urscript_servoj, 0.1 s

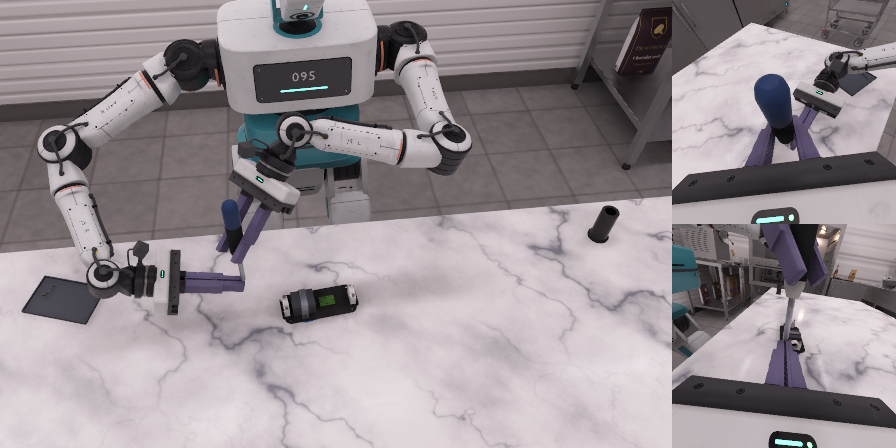R joints 52 63 -73 83 -23 67 -104, 452 -184 838, 1 97 -26, 100 -1 0, 2. L joints 83 5 -76 104 53 -72 48, 461 -184 958, 46 -55 -70, -77 -64 0, 30. Torso joints 276. Base. Camera 1164 -101 1821, -65 11 -76, 16 99 0
servoj([0.9110, 1.1008, -1.2762, 1.4413, -0.4025, 1.1654, -1.8231]) # right
rq_move(251) # right
servoj([1.4478, 0.0915, -1.3332, 1.8068, 0.9260, -1.2613, 0.8317]) # left
rq_move(195) # left
set_torso([0.276])
set_base([0.000, 0.000, 0.0000])

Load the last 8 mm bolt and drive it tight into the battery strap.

servoj([0.9099, 1.1013, -1.2751, 1.4414, -0.3991, 1.1658, -1.8252]) # right
rq_move(255) # right
servoj([1.4476, 0.0904, -1.3343, 1.8073, 0.9276, -1.2648, 0.8324]) # left
rq_move(255) # left
set_base([0.000, 0.000, 0.0001])
